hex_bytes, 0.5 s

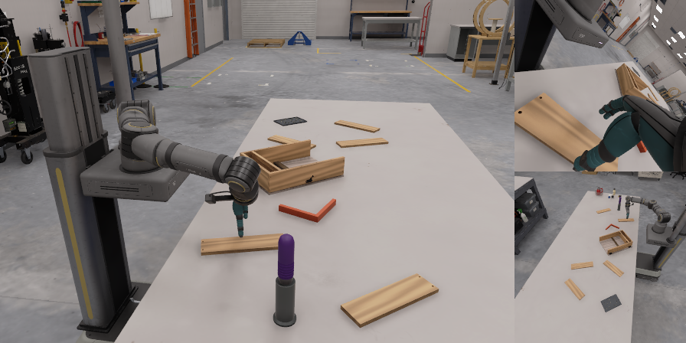R -46 540 910, 1 100 1, 0 -1 100, 76, tips 13 -5 104, 17 84 105, 4 84 105. Base. Camera 607, 0 40 92, 100 1 0

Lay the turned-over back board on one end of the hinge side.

7D97FE80780A8136EF0EE800800800800800800800800800800800800
